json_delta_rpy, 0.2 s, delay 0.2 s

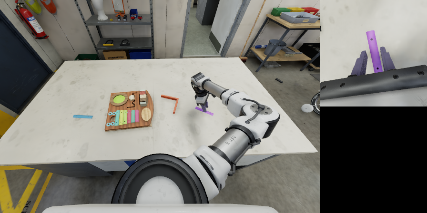R 723 -304 33, -23 -40 -89, -87 49 0, 32. Base. Head 0 52. Camera 245 0 663, 62 0 -79, 0 -100 0

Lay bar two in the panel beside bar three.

{"arm": {"position": {"x": -0.2, "y": 0.3, "z": -2.9}}}
